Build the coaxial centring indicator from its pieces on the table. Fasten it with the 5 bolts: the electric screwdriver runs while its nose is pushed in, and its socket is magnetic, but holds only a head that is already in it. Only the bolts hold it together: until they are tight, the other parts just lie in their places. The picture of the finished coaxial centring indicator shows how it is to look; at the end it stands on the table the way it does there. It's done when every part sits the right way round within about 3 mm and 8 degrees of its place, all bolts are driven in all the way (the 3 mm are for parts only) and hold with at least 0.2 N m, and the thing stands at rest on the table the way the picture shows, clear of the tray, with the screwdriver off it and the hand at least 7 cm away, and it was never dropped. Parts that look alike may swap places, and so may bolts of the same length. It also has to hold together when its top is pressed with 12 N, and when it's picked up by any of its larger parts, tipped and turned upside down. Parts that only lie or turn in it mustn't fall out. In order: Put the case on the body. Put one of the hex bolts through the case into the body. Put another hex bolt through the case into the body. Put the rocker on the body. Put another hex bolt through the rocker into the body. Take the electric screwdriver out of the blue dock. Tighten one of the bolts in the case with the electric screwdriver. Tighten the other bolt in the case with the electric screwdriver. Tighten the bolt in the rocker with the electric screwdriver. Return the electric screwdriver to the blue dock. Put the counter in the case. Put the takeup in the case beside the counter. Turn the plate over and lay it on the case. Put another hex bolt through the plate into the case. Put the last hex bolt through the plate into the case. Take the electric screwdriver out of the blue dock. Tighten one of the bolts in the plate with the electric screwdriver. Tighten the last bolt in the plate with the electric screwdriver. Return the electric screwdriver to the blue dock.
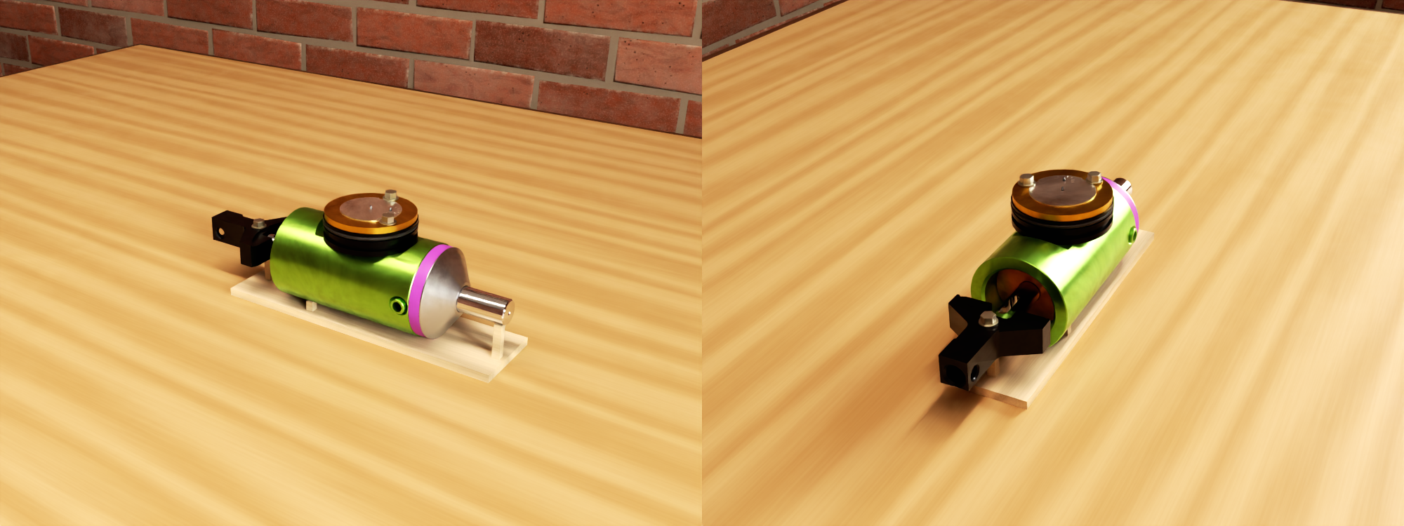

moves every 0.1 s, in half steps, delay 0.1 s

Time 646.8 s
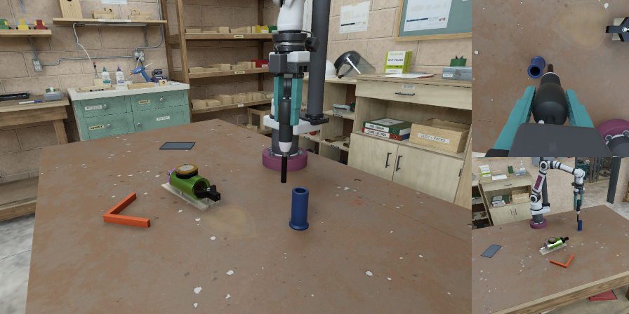C521 R530539405499600500440499580038

R539502480500488497500
R521500489
hold
hold
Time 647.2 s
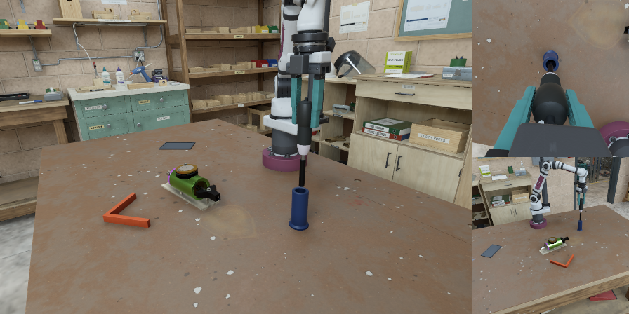C521 R538539401500600500434500575038

hold
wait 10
R500502500
R497506500
R497512500
